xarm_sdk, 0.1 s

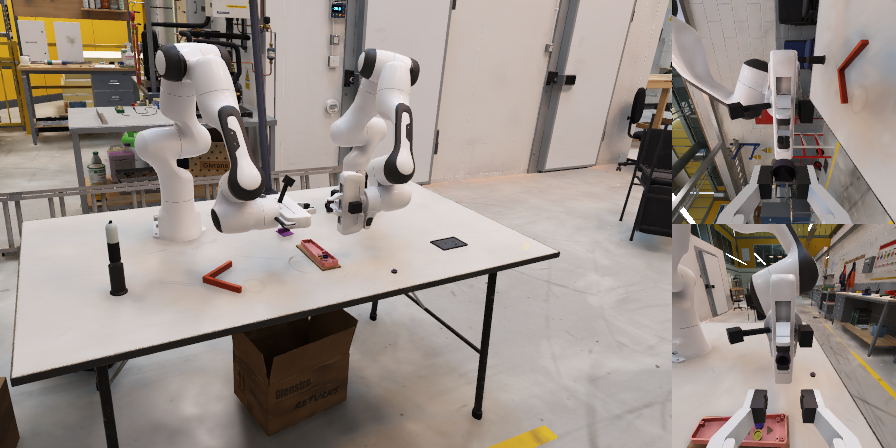R 506 -68 216, 0 100 0, 100 0 0, 28. L 505 9 215, 0 -100 0, 0 0 -100, 19. Camera 1811 -701 746, -81 45 -37, 47 88 5
right.set_servo_cartesian([505.6, -67.5, 215.9, -59.7, -89.8, -30.5])
right.set_gripper_position(300)
left.set_servo_cartesian([504.7, 8.6, 215.1, -89.8, -0.2, -180.0])
left.set_gripper_position(197)

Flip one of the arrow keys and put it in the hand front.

right.set_servo_cartesian([505.4, -61.4, 215.9, -56.7, -89.8, -33.5])
left.set_servo_cartesian([504.7, 8.5, 215.2, -89.8, -0.2, -180.0])
left.set_gripper_position(4)
